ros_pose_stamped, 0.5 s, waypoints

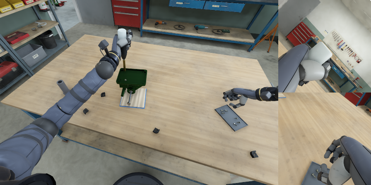R 574 -430 74, -15 28 -95, 88 48 1, 6, tips 17 32 106, 18 62 108, 6 44 74, -10 40 66, -21 39 60. L 682 99 368, 60 -80 6, -78 -60 -20, 0, tips 37 -65 102, 19 -35 73, 5 -33 73, -9 -28 70, -20 -28 68. Base. Head 7 50. Camera 125 9 637, 64 8 -77, 12 -99 0
right_pose: {position: {x: 0.5744, y: -0.4302, z: 0.0745}, orientation: {x: -0.504, y: -0.849, z: -0.085, w: 0.136}}
right_gripper: {position: 0.0063}
right_thumb: {thumb_x: 0.0173, thumb_y: 0.0316, thumb_z: 0.1060}
right_index: {index_x: 0.0180, index_y: 0.0621, index_z: 0.1078}
right_middle: {middle_x: 0.0059, middle_y: 0.0436, middle_z: 0.0738}
right_ring: {ring_x: -0.0097, ring_y: 0.0401, ring_z: 0.0664}
right_little: {little_x: -0.0209, little_y: 0.0388, little_z: 0.0598}
left_pose: {position: {x: 0.6816, y: 0.0989, z: 0.3680}, orientation: {x: 0.580, y: -0.364, z: 0.681, w: 0.259}}
left_gripper: {position: 0.0000}
left_thumb: {thumb_x: 0.0366, thumb_y: -0.0652, thumb_z: 0.1019}
left_index: {index_x: 0.0195, index_y: -0.0347, index_z: 0.0733}
left_middle: {middle_x: 0.0055, middle_y: -0.0326, middle_z: 0.0728}
left_ring: {ring_x: -0.0086, ring_y: -0.0280, ring_z: 0.0697}
left_little: {little_x: -0.0203, little_y: -0.0277, little_z: 0.0677}
base: {forward: 0.0000, left: 0.0000, turn_left: 0.000}
head: {pan: 0.123, tilt: 0.873}

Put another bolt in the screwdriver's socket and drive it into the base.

right_pose: {position: {x: 0.5574, y: -0.4953, z: 0.0277}, orientation: {x: -0.499, y: -0.858, z: -0.063, w: 0.105}}
right_gripper: {position: 0.0068}
right_thumb: {thumb_x: 0.0173, thumb_y: 0.0314, thumb_z: 0.1061}
right_index: {index_x: 0.0180, index_y: 0.0617, index_z: 0.1077}
right_middle: {middle_x: 0.0058, middle_y: 0.0437, middle_z: 0.0739}
right_little: {little_x: -0.0207, little_y: 0.0387, little_z: 0.0598}
left_pose: {position: {x: 0.6828, y: 0.0979, z: 0.3640}, orientation: {x: 0.576, y: -0.361, z: 0.685, w: 0.262}}
left_thumb: {thumb_x: 0.0342, thumb_y: -0.0741, thumb_z: 0.0961}
left_index: {index_x: 0.0207, index_y: -0.0437, index_z: 0.0513}
left_middle: {middle_x: 0.0046, middle_y: -0.0446, middle_z: 0.0549}
left_ring: {ring_x: -0.0104, ring_y: -0.0420, ring_z: 0.0499}
left_little: {little_x: -0.0215, little_y: -0.0386, little_z: 0.0477}
